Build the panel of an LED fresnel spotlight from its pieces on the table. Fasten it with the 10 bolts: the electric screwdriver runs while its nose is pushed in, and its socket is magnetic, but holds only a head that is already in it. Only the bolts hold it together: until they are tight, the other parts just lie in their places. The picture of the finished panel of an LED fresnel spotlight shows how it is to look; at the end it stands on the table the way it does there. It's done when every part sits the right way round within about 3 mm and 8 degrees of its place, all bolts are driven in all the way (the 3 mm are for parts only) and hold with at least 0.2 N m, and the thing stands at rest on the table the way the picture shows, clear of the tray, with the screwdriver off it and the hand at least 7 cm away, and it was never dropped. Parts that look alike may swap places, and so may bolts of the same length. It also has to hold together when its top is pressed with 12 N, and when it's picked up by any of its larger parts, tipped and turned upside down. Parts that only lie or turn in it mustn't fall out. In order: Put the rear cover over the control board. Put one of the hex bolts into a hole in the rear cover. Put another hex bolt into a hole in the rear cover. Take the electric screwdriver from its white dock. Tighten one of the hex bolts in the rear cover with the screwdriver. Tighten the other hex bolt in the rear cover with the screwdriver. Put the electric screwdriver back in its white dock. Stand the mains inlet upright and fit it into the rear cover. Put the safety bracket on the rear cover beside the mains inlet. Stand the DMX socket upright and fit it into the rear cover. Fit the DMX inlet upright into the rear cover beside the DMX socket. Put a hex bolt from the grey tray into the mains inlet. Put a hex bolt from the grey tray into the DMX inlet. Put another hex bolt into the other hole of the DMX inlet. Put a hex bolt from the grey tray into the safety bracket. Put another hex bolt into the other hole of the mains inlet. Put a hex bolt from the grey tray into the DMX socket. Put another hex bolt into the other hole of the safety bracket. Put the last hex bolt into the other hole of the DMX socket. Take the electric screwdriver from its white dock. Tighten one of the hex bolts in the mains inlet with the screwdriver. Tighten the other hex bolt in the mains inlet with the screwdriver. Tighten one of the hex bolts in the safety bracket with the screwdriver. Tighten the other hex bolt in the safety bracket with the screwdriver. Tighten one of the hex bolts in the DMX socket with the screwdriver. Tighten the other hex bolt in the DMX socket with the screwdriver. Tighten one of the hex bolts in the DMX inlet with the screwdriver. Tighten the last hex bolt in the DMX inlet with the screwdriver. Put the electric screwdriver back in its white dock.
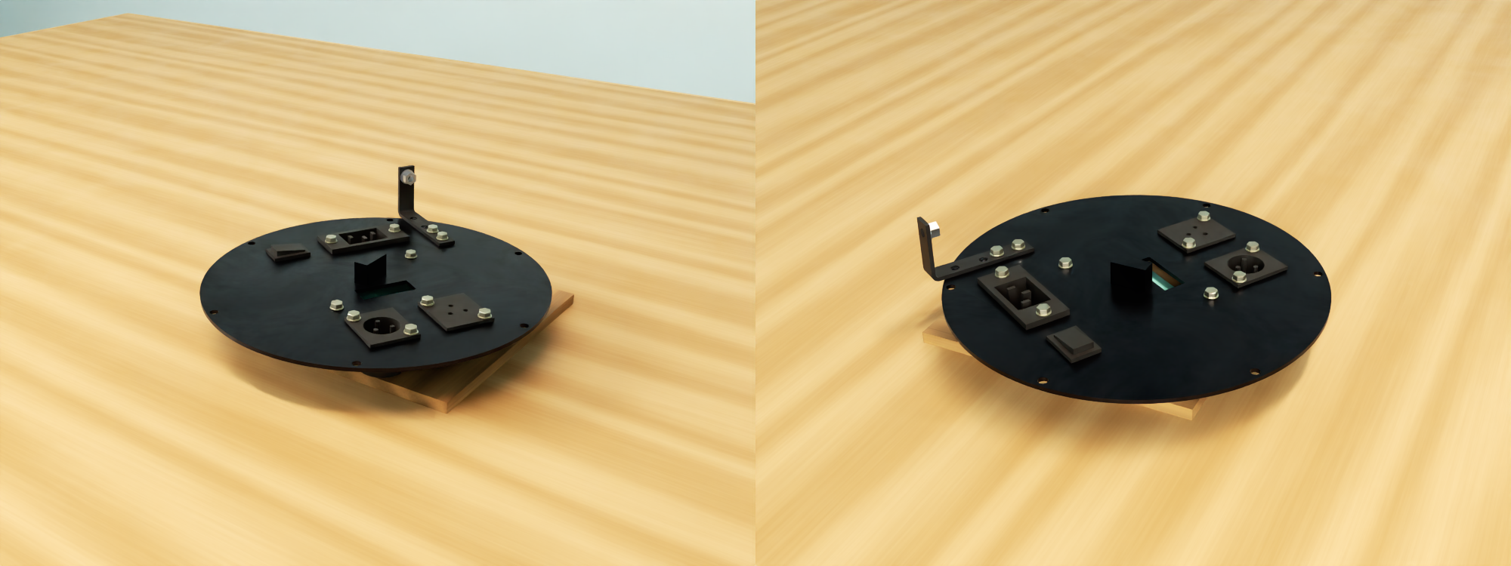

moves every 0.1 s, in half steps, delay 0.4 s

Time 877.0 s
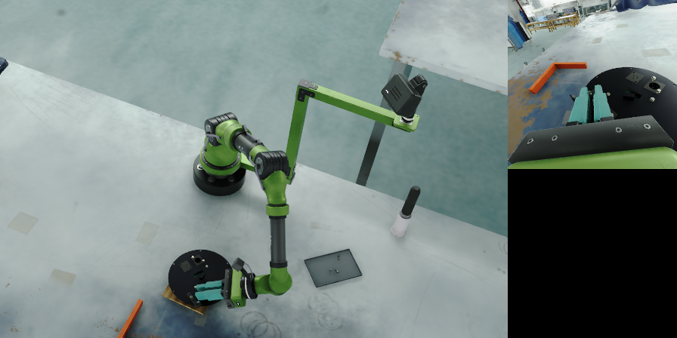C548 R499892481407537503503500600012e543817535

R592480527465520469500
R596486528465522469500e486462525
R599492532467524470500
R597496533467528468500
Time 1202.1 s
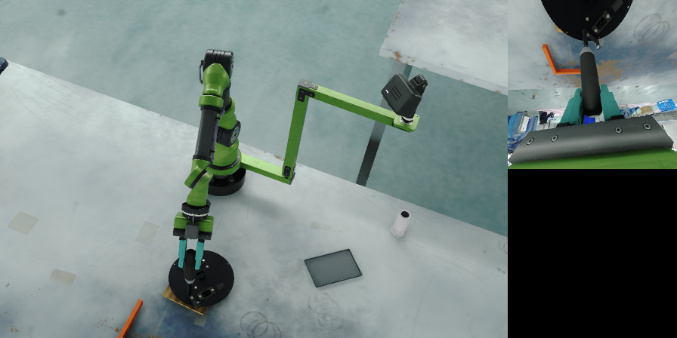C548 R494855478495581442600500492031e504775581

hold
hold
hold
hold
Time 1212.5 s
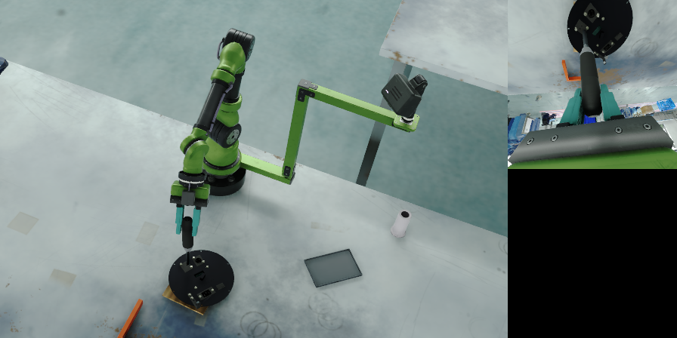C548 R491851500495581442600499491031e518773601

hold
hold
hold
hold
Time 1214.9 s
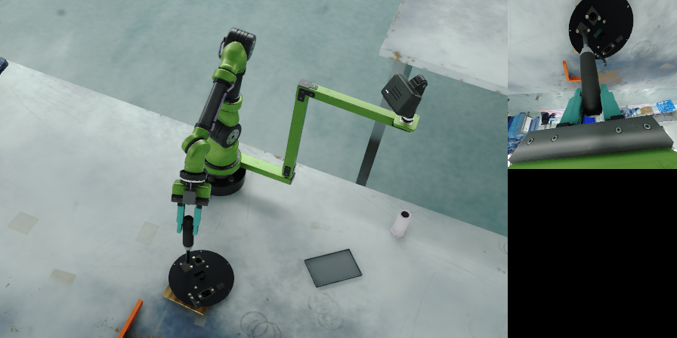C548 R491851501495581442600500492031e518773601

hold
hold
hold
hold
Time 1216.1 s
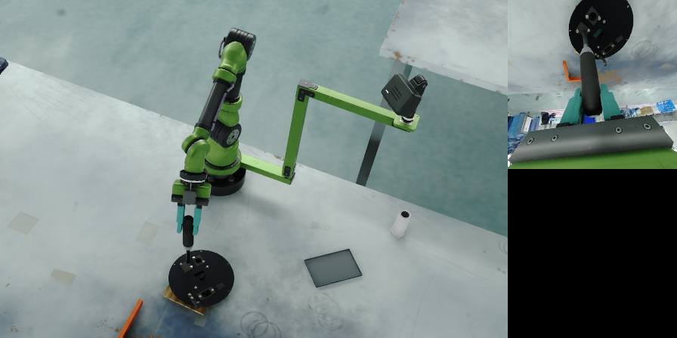C548 R491851501495581442600500492031e518773601

hold
hold
hold
hold
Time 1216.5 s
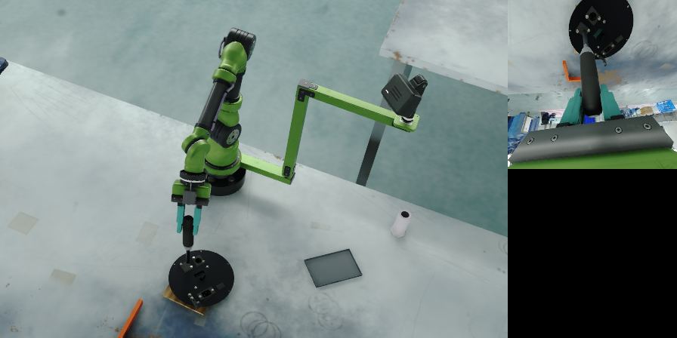C548 R491851501495581442600500492031e518773601

hold
hold
hold
hold
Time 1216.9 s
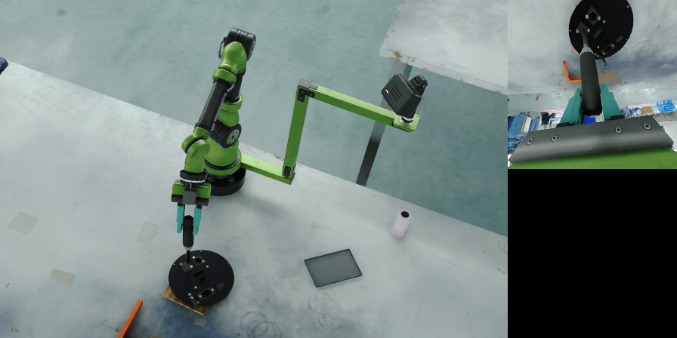C548 R491851501495581442600500492031e518773601

hold
hold
hold
hold
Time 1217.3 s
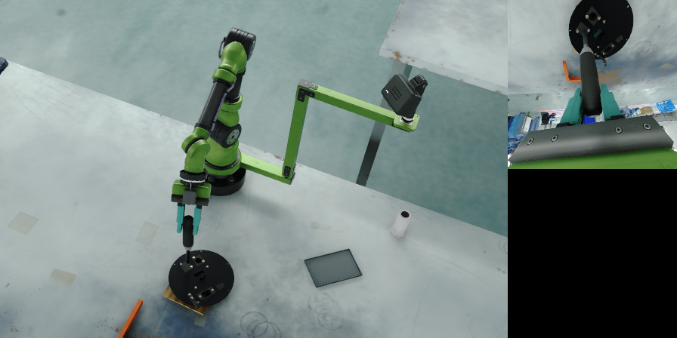C548 R491851501495581442600500492031e518773601

hold
hold
hold
hold
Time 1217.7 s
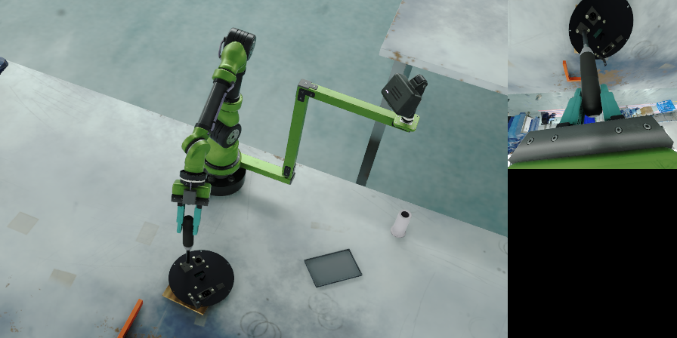C548 R491851501495581442600500492031e518773601

hold
hold
hold
hold
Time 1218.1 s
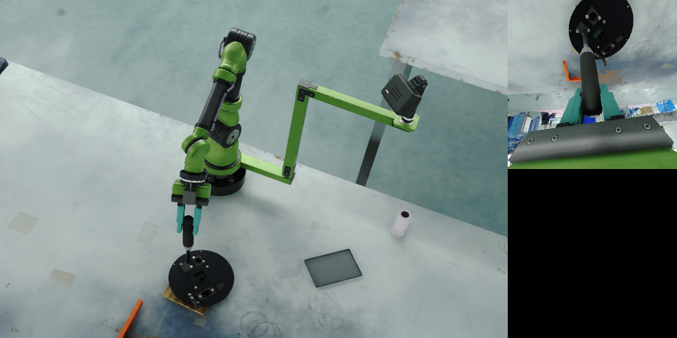C548 R491851501495581442600500492031e518773601

hold
hold
hold
hold
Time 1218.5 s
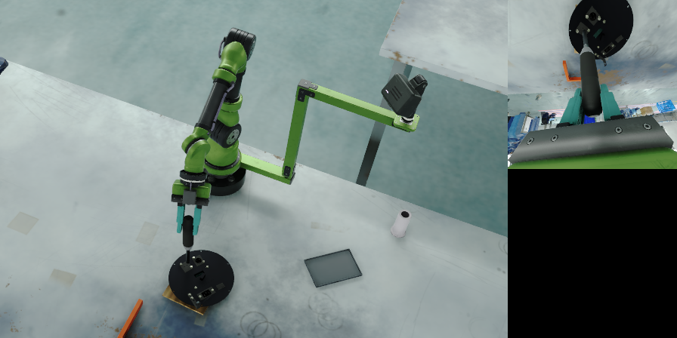C548 R491851501495581442600500492031e518773601

hold
hold
hold
R503498503497500501500
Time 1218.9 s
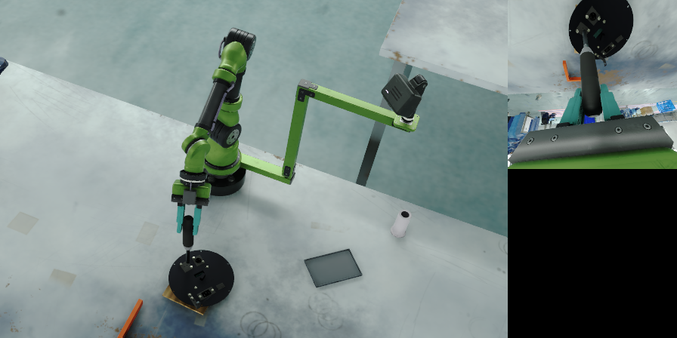C548 R491851501495581442600500492031e518773601

R508498512490500503500
R516500519483500504500
R519504522481500505500
R516506521483500504500
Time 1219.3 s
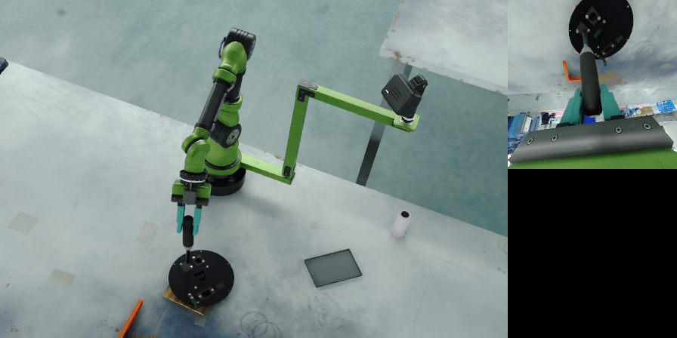C548 R491851501495581442600500492031e518773601

R511506515489500502500
R507504509493500502500
hold
hold
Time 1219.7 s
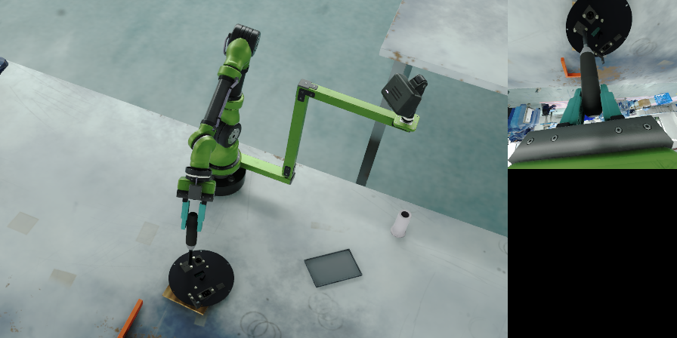C548 R494851504493575434600502491031e521774608

hold
hold
Re490498503
hold
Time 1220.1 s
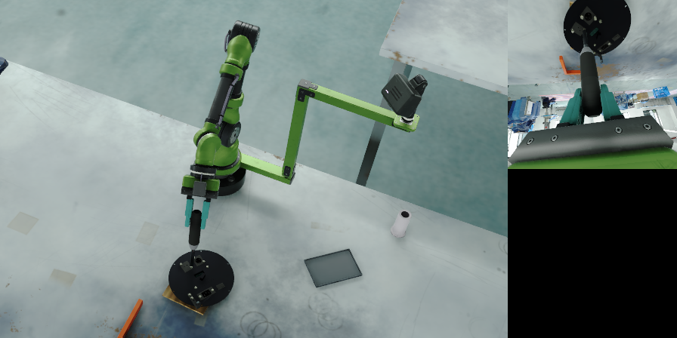C548 R495852507492570429600503491031e521775612

hold
hold
hold
hold
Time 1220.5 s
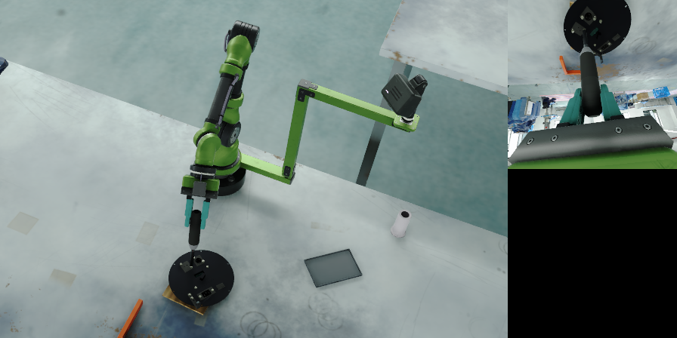C548 R495852507492570429600503491031e520775612

hold
hold
hold
hold
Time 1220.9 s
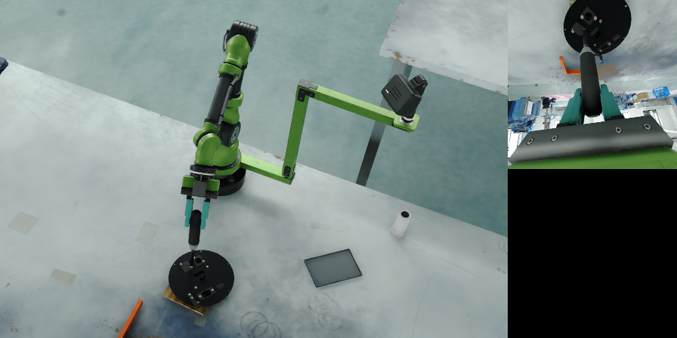C548 R495852506492570429600503491031e520775612

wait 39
R499500502498500499500
R498500506497500497500
R495498507495500496500
R497498503
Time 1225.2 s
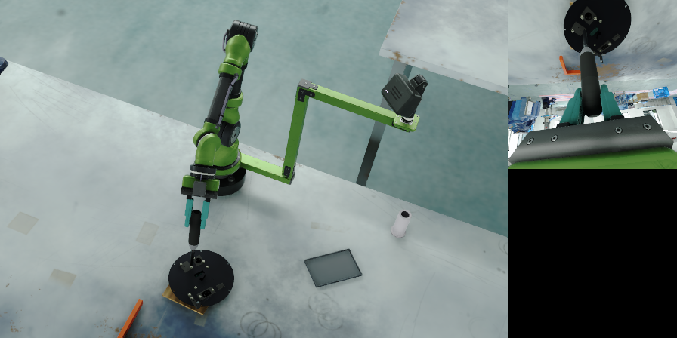C548 R495852506492570429600503491031e520775612

hold
hold
hold
hold
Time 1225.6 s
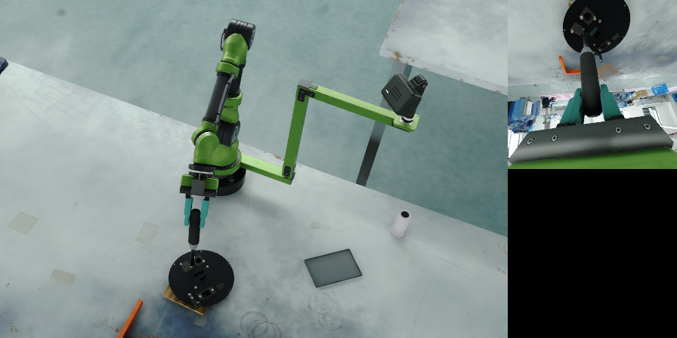C548 R495852507493569428600500491031e518775614

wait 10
R505498498501500503500
R510498495504500506500
R508498497504500506500
R503500499
hold
hold
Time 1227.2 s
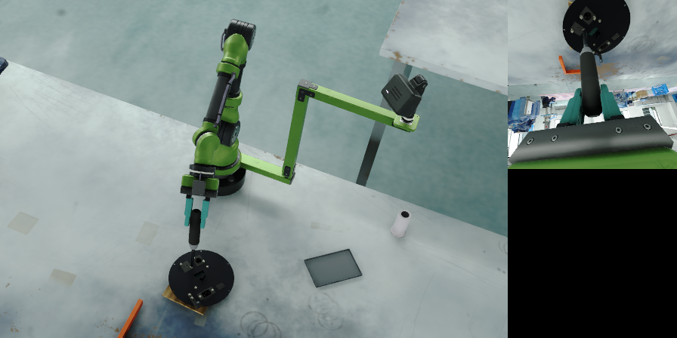C548 R495852507492569428600502491031e518775614

R500498500
hold
hold
hold
hold
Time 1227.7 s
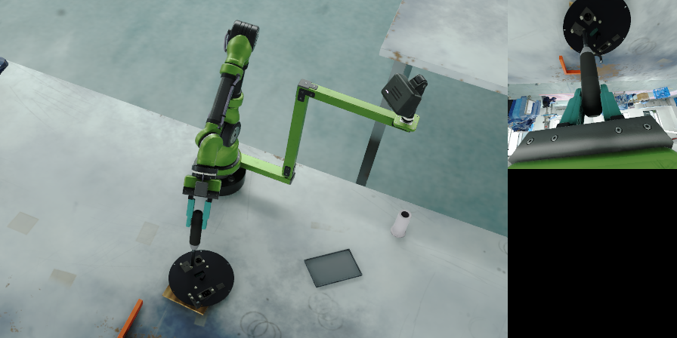C548 R496853507491570429600504491031e520775613

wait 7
R501498498501500503500
R500498494504500501500
R500498494504500501500
hold
hold
hold
hold
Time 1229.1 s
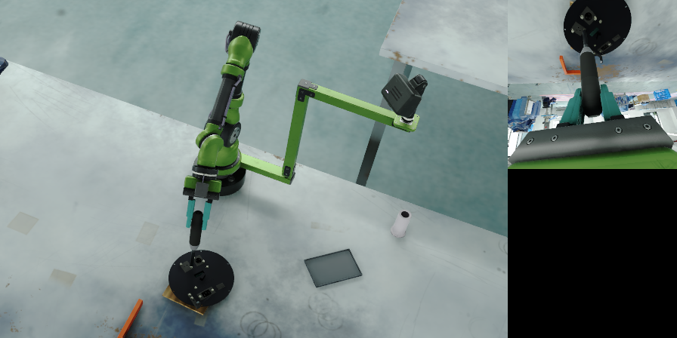C548 R496852506491572431600505491031e521775612

R500500500
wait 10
R500500500
R500502500
R500504500
R500506500
hold
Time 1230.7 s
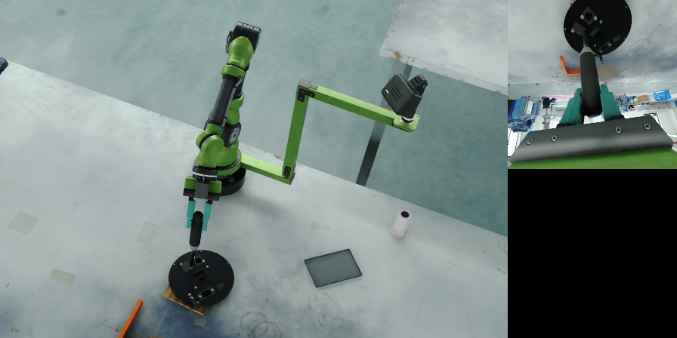C548 R496853505490572431599505491031e522775611

R499504502
R501506503
R501508503
R502510501
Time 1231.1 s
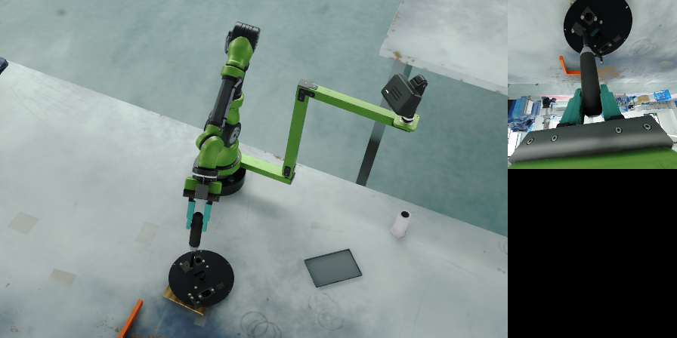C548 R496853505490572431599505491031e521775610

R500512500
R500512500
R500510500
R500510500
